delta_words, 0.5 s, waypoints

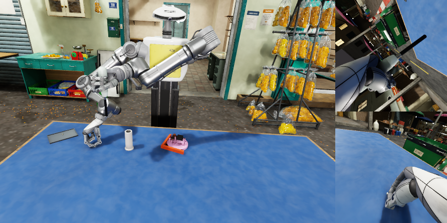R -370 620 827, 18 95 -25, -87 4 -49, 0, tips 19 44 122, 20 56 123, 7 49 68, -11 47 60. L -251 235 661, -12 11 -99, 98 -12 -14, 0, tips 19 -52 133, 17 -65 134, 7 -41 78, -10 -37 74. Base. Camera 628, 2 43 90, 100 -5 0

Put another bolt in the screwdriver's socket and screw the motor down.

R right 22 up 55 near 52 tipnear 4 ccw 5 tipright 8 open 1t500505498i501497498m500499501r500499500 L right 0 tipaway 0 open 1t500498499i500502500m500498497r500497493
